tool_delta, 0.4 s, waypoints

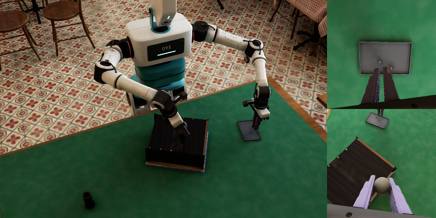R 78 1124 973, 39 91 15, 37 0 -93, 33. L 489 1356 1197, 3 100 1, -27 0 96, 10. Base. Camera 2160, -1 71 70, 100 2 0

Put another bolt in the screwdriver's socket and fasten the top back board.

R497500504500499500467 L500499500500500500501 B500500500
